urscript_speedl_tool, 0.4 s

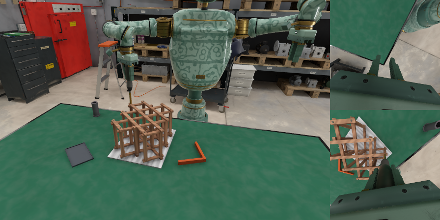R -176 307 931, 2 100 2, -70 0 71, 34. L 569 182 847, 0 100 0, 4 0 100, 26. Base. Camera 628, 1 47 88, 100 -2 0

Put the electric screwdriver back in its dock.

speedl(in_tool([-0.002, 0.002, -0.019, 0.00, 0.02, -0.07]), a=5) # right
rq_move(198) # right
speedl(in_tool([0.000, 0.000, 0.000, 0.00, 0.00, 0.00]), a=5) # left
rq_move(194) # left
set_base([0.000, 0.000, 0.000])
